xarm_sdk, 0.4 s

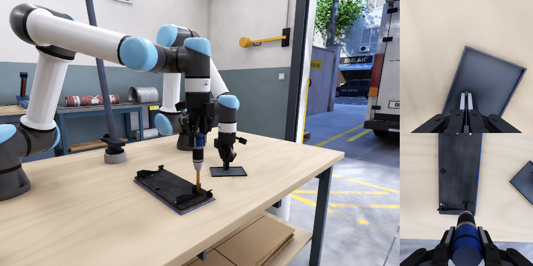R 547 54 202, -1 1 -100, -4 100 1, 35. L 448 307 28, 0 0 -100, 95 -33 0, 1. Camera 1067 -408 379, -72 66 -22, 67 74 0
right.set_servo_cartesian([547.2, 54.4, 201.5, 179.5, -0.4, -177.7])
right.set_gripper_position(352)
left.set_servo_cartesian([448.1, 307.4, 28.0, -180.0, -0.1, 70.9])
left.set_gripper_position(14)

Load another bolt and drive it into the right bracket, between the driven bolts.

right.set_servo_cartesian([545.7, 54.4, 214.1, 179.2, -0.6, -177.5])
right.set_gripper_position(254)
left.set_servo_cartesian([448.5, 304.1, 40.8, -178.1, -0.6, 73.1])
left.set_gripper_position(0)
